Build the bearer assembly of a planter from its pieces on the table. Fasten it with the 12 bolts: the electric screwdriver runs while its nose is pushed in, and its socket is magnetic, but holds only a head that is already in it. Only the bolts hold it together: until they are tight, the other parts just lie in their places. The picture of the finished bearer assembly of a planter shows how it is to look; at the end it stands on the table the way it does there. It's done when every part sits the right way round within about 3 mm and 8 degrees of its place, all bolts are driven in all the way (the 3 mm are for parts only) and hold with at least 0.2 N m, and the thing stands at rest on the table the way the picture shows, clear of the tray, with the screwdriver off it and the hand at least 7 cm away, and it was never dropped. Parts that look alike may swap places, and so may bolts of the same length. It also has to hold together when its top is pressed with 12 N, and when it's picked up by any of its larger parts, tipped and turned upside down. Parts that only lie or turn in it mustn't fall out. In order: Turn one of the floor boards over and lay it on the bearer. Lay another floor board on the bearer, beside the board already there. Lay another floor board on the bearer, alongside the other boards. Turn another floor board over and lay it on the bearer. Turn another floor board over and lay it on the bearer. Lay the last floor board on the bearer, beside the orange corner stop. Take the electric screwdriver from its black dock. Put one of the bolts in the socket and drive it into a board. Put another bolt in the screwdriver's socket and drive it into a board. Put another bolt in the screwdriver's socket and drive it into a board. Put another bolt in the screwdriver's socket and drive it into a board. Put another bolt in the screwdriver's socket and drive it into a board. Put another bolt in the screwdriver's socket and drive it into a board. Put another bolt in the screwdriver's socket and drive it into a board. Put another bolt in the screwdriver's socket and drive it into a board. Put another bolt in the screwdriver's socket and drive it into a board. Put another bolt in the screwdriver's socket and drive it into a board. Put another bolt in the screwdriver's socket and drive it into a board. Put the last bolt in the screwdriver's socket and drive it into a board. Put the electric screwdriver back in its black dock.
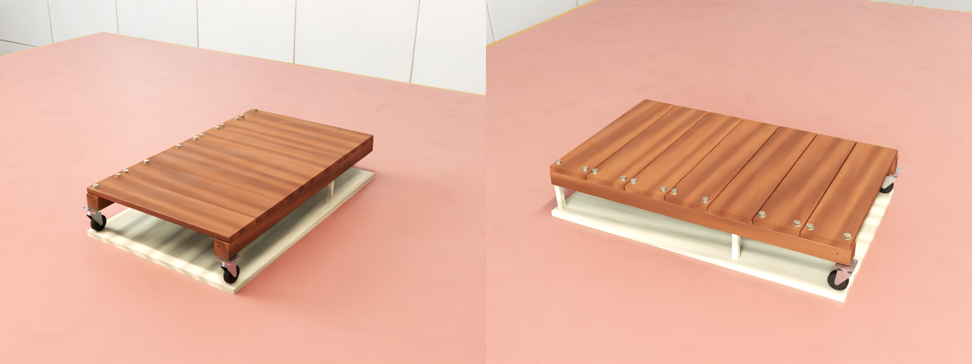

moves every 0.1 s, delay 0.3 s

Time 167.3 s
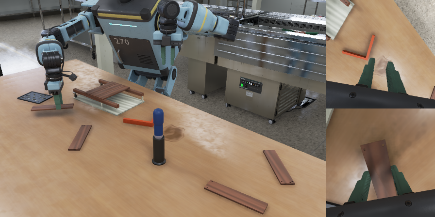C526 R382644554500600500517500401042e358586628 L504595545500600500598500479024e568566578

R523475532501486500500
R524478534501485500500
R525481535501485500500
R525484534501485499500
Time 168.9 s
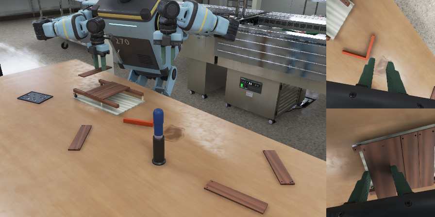C526 R420621608500600500579500438042e348576634 L504594545500600500598500479024e568566578

hold
hold
hold
hold
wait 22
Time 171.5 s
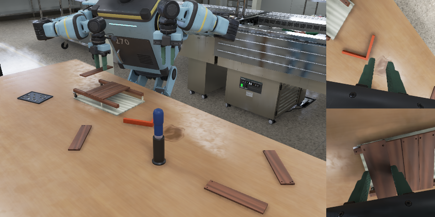C526 R421621609500600500579500439042e348576634 L504594545500600500598500479024e568566578

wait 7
R499503500
R498509498
R497516496
R495525494501501500500
R494527494
R495522495
R497515497
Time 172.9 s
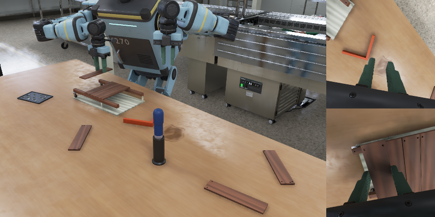C526 R420625608500600501579501439042e348578634 L504594545500600500598500479024e568566578

R499510499
R500507500
R500505501
R500504501
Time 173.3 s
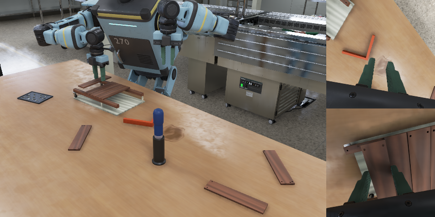C526 R418634606500600501579501438042e347584636 L504594545500600500598500479024e568566578

R500503501
hold
hold
R500500500
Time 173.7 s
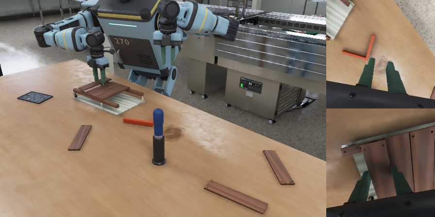C526 R418637606500600501579501438042e347585636 L504594545500600500598500479024e568566578

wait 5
R501501500
hold
R500502500
R500503500
R500504500
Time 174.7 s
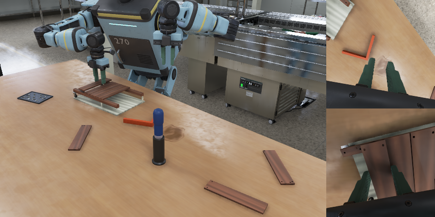C526 R418638606500600501579501438042e347586636 L504594545500600500598500479024e568566578

R499504500
R499503500
R500502499
hold
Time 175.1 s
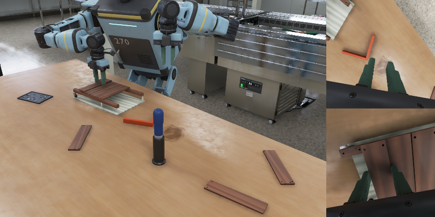C526 R418639606500600501579501438042e347586636 L504594545500600500598500479024e568566578

R500500500
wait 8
R500500499500500500515
R501500499500500500508
hold
hold
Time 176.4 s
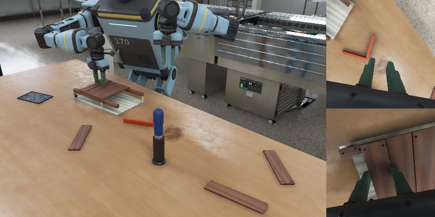C526 R418639606500600501579501438042e347587636 L504594545500600500598500479024e568566578

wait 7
R499499500
R499497501500500500474
R499496501
hold
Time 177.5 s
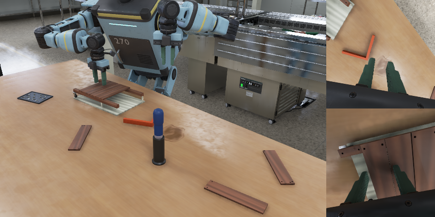C526 R418639606500600501579501438050e347587636 L504594545500600500598500479024e568566578

hold
hold
hold
R501502500
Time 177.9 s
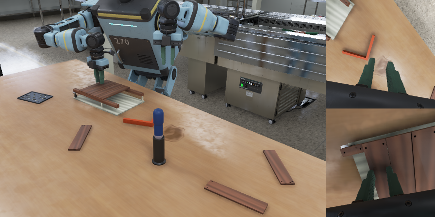C526 R418638606500600501579501438024e347586636 L504594545500600500598500479024e568566578

R501503500
R500503500
R500502500
R500502501
R501502500
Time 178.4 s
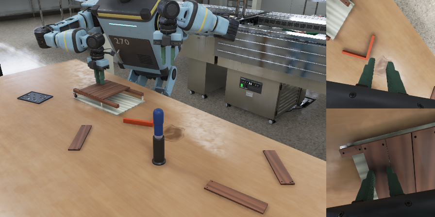C526 R418639606500600501579501438024e347586636 L504594545500600500598500479024e568566578

R501503500
hold
R500500500
hold
hold
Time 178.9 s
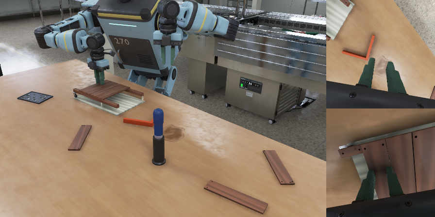C526 R418639606500600501579501438024e347587636 L504594545500600500598500479024e568566578

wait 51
R499493500 L502504496500499500500
R497485500 L505510491500497500536
R488476502 L510520484500494500500
R478471506 L514529479500491500500
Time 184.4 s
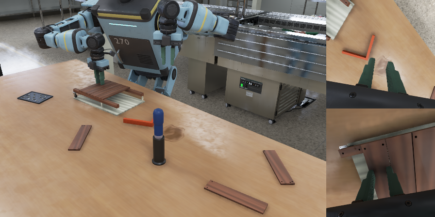C526 R418639606500600501579501438024e347587636 L504595544500600500598500479024e568566578

R469473509 L516533476500489500500
R464477512500501500500 L515534475500487500500
R462481513 L514533475499487500500
R460482513 L515532475499487499500
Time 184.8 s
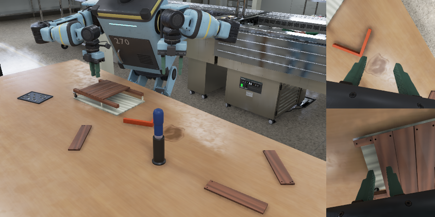C526 R411628608500600501579501438024e343581639 L509605537500600501599500490060e569568579

R458481513501501500500 L515528476499489499500
R456480512 L513524478500491500500
R456482511500501500500 L509518484500494500500
R457484511e484489539 L506513490499497500500
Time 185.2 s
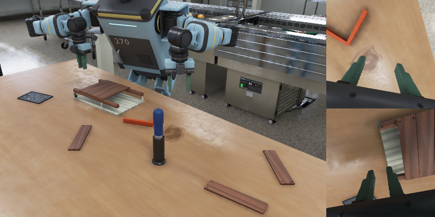C526 R394619614500600501578500438024e331576653 L515619526500600500600500509060e569572580

R458483512 L503506495499499500500
R459482513500501501500
R458483512 L500500499
R459483511501501500500
